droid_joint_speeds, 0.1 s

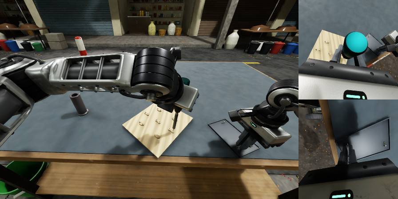R joints 48 69 -45 121 -100 101 -56, 359 -308 20, 0 0 -100, 98 19 0, 6. L joints 92 16 -80 119 -125 81 -111, 414 -80 158, 58 -41 -71, -57 -82 0, 35. Torso joints 253. Base. Camera 127 4 380, 79 4 -61, 5 -100 0

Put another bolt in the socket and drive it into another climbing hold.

[-0.05, 0.01, -0.02, 0.01, -0.04, -0.06, 0.00, 0.93, 0.00, 0.00, 0.00, 0.00, 0.00, 0.00, 0.00, 1.00, 0.000, 0.000, 0.000, 0.00]
